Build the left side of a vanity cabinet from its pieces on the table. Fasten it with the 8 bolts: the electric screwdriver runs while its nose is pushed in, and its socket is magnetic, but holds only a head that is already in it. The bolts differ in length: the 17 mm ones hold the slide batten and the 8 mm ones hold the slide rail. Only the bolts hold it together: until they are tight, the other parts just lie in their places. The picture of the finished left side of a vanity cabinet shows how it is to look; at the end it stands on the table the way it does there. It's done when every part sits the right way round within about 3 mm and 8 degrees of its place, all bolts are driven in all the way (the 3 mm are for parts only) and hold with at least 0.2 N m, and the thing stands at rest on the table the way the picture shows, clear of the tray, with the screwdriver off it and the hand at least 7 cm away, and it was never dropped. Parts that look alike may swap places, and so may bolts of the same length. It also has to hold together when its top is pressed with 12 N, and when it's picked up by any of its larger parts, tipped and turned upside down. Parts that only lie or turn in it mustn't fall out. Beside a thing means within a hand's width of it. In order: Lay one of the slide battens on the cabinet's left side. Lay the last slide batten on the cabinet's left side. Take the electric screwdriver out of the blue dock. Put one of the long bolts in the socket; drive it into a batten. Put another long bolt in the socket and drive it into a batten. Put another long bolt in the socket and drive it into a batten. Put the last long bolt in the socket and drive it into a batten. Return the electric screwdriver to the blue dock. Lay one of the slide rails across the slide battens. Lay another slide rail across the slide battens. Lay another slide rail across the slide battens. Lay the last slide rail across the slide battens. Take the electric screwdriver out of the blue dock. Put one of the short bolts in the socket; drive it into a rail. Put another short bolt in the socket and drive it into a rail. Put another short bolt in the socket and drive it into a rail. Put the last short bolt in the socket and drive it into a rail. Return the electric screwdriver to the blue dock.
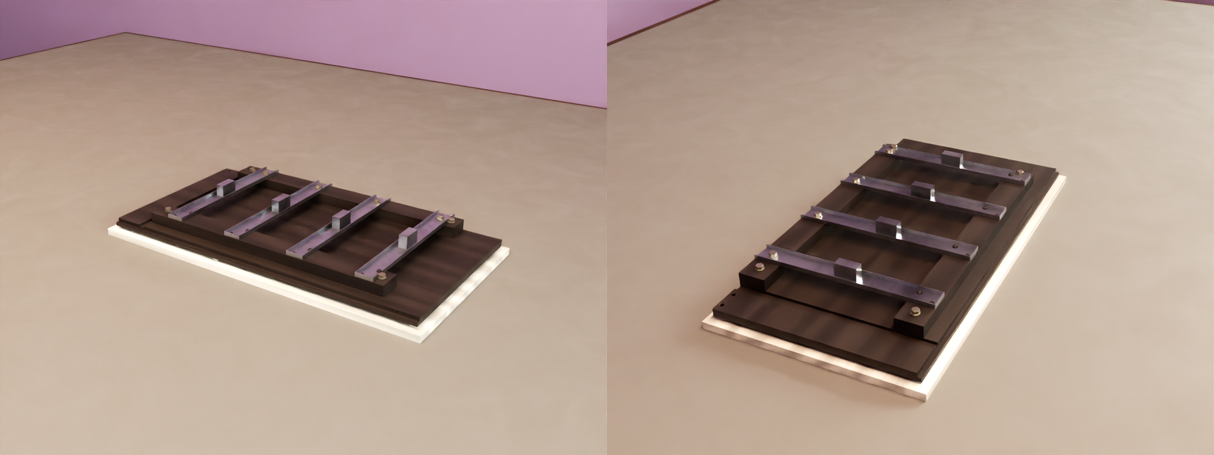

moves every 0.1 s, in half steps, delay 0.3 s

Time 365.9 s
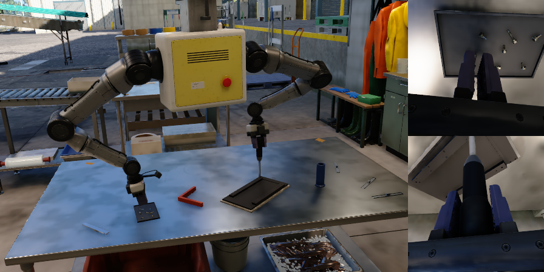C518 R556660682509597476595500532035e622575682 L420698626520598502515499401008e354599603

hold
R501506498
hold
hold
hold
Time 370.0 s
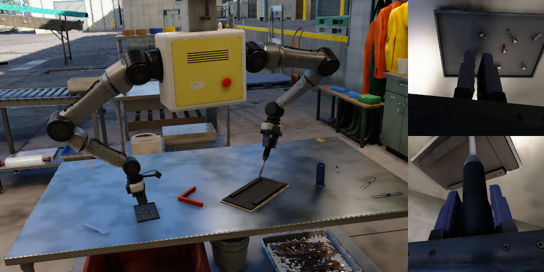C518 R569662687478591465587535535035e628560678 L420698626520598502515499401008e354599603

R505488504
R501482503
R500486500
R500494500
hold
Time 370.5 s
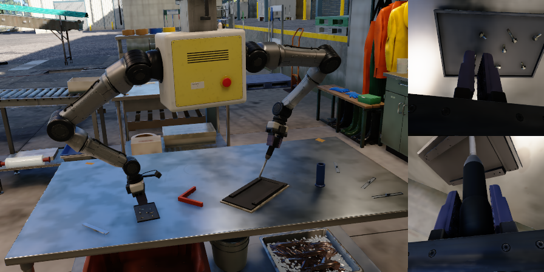C518 R573661688470587462584543533035e629557677 L420698626520598502515499401008e354599603

hold
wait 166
L502502501
L502508501500502500500
L504514499500504500500
L507520498500504500500
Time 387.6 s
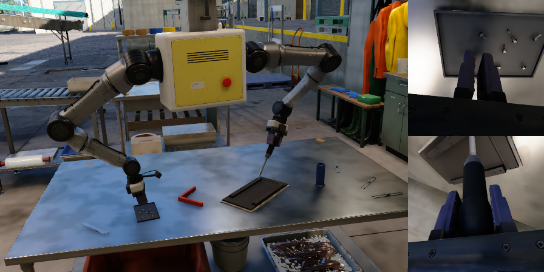C518 R573660688470587462584543533035e629556677 L420698626520598502515499401008e354599603

L505520498500504500500
L502516501
L499512502
L500510500
L501510498
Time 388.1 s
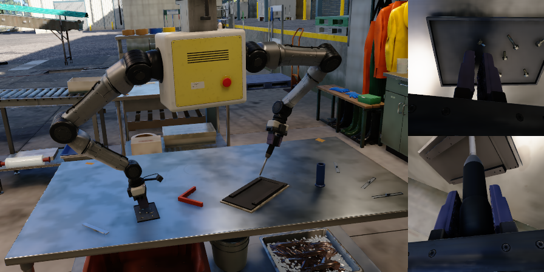C518 R573660688470587462584543533035e629556677 L421702626520598501512499401008e356601604

L500508500
hold
L502502501500500500497
hold
hold
hold
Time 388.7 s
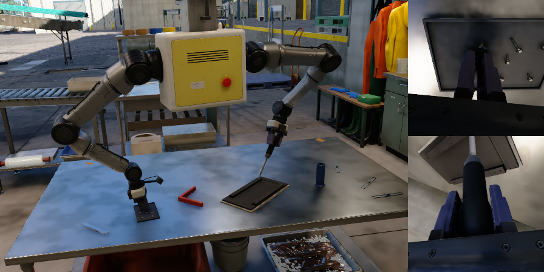C518 R573660688470587462584543533035e629556677 L421705626519598501512499401008e357603605

hold
L501502498500500500504
L501502498500500500497
hold
hold
L500502500500500500506
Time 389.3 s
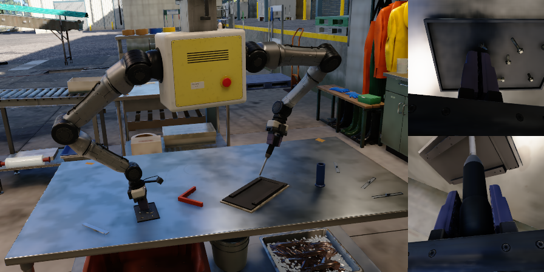C518 R573660688470587462584543533035e629556677 L421705626519598502512499401002e357603605

L500500500
L500500500500500500506
hold
hold
hold
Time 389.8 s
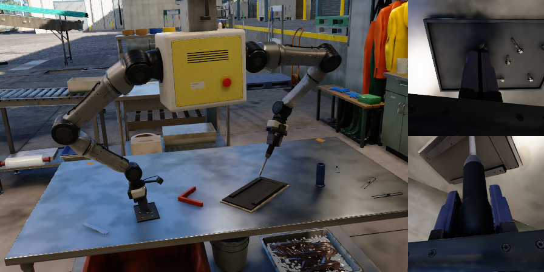C518 R573660688470587462584543533035e629556677 L421705626519598502512499401002e357603605

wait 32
R500492500 L502496501
R499484502 L502488501
R490472505501502498500 L504478506502502501500
R476462508499506496500 L508470513504504501500
R452460515498512493500 L519468536511508506500
R433462523497518490500 L534468561518512510500
R418462528496522488500 L545470577523518514500
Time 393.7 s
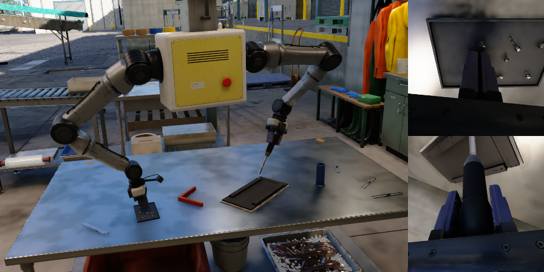C518 R572657688470588462584543533035e630554676 L421702626519598502511500401002e356602605

R415462530496524488500 L547474582524520517500
R414462529498524489500 L547476582525520519500
R414462529498522489500 L546474580525520519500
R412462528498522489500 L545474577524520521500e538528560
R412464526498524489500 L543474577522520522500
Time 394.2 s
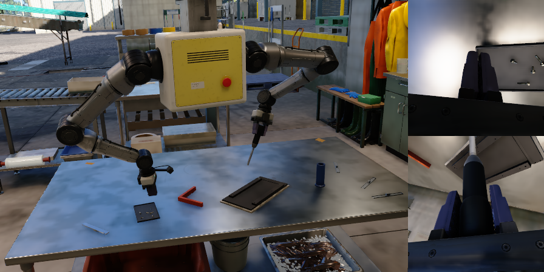C518 R554646694473590465592534517035e627560680 L430694642510598516497516401002e360606612

R414464529500524489500 L542476574522520522500
R414464529499524491500 L541476570521520524500
R412464528497524490500 L538478568521518524500
R412464528498524489500e424542560 L538478568520518526500
R412464528500524489500 L536478566518518527500
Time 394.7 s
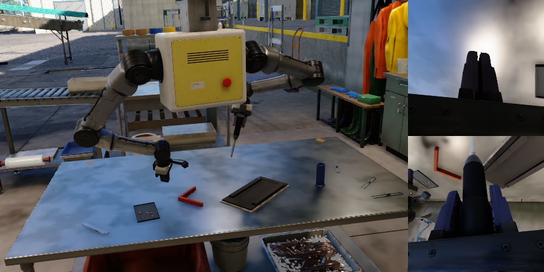C518 R530636702476592469597523495035e617576691 L442687663496593537473534410002e371614628

R412462528500524489500 L537478564518516527500
R414462529499524491500 L534478561518516527500
R413462531501524492500 L533478558517516529500
R414464529501524490500 L533478558517514529500
R414464527500524489500 L531478556515514531500e554494553
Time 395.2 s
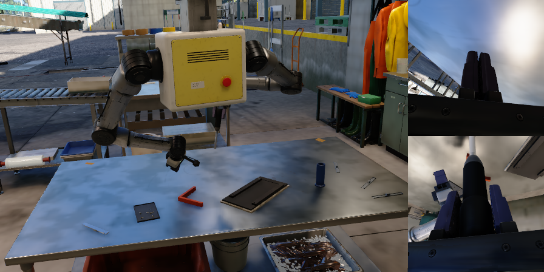C518 R506627710480594473595513473035e595588707 L453681682481582555449540424002e385617643

R414464527499524491500 L529480550514512532500
R416464528501524492500 L529478550514512532500
R431472522500520494500 L528480548514510532500
R448484516501516496500 L525480545512510532500
R470496508501510496500 L527480543512510532500
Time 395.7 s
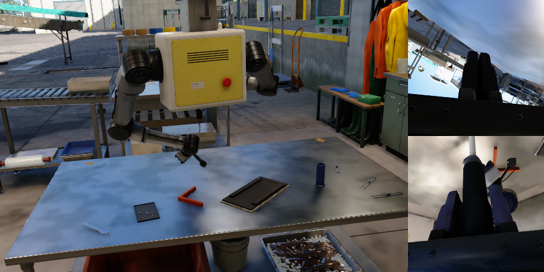C518 R482617717483596477587504451035e569591720 L461676697468565569428532438002e400617656

R488500504 L526480541511508534500
R497502501 L522480540511506534500
R500500500 L518482538510504531500
L508482537507502524500
L498484535505502517500
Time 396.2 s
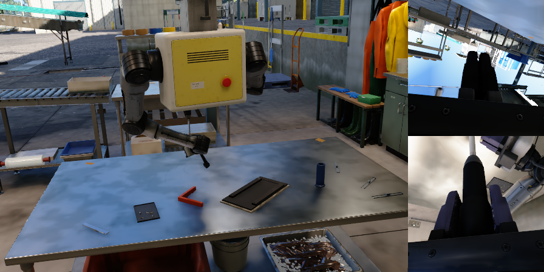C518 R470613721485597479581500441035e555589724 L468670710458544579416514448002e414614666

L492488529
L493490519
L495494509
hold
hold
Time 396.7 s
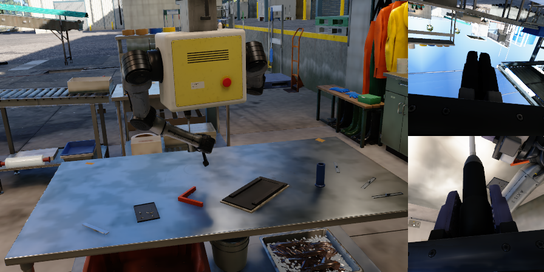C518 R470613721485597479581500441035e555590724 L470666719453530583413500451002e421611670

hold
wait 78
R500502500
R498504499
R497508497
R496512494 L499500502
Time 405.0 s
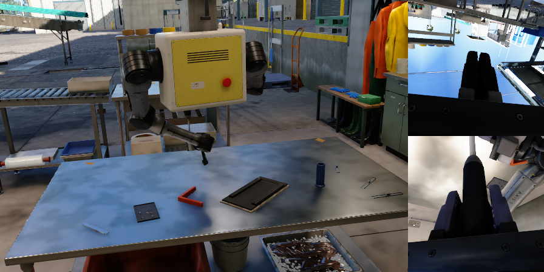C518 R470613721485597479581500441035e555590724 L469665720453530583413500451002e421611671

R495512496 Le504494506
R496510499
R500508500
R502508501
R502508501
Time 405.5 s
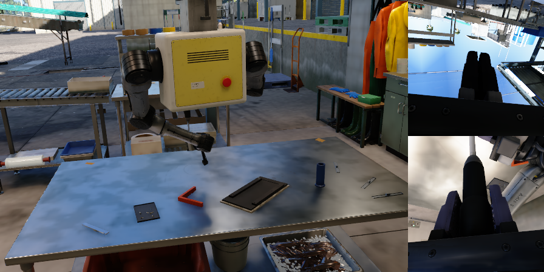C518 R469616720485597479581500441035e555591723 L469665721453530583413500451002e421610671

R500508500
R500508500
R500508500 L502496501502500501500
R500510500 L501496503511500506500
R500512500 L499496502519500511500e516514491
